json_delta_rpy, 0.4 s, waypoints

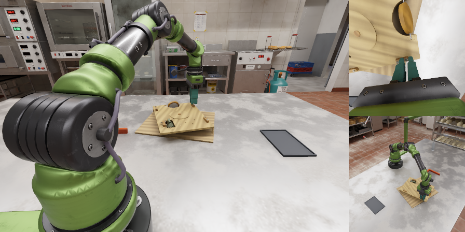R 533 -231 57, 0 -1 -100, 99 14 0, 11. Camera -174 -122 314, 90 -2 -43, -3 -100 -1

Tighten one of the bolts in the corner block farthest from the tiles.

{"arm": {"position": {"x": 3.4, "y": 0.7, "z": 0.6}, "rotation": {"roll": 0.0, "pitch": 0.0, "yaw": 36.9}}}
